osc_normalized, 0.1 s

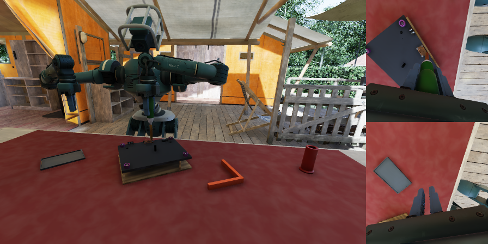R 351 -261 184, 0 1 -100, -94 -34 -1, 12. L 372 121 191, 0 2 -100, -97 25 1, 34. Base. Camera 1069 346 370, -95 -11 -30, -12 99 2

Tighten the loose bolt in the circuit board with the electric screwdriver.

[0.000, 0.000, 0.000, 0.000, 0.000, 0.000, 0.79, 0.000, 0.000, 0.015, 0.000, 0.000, 0.000, 1.00, 0.000, 0.000, 0.000]
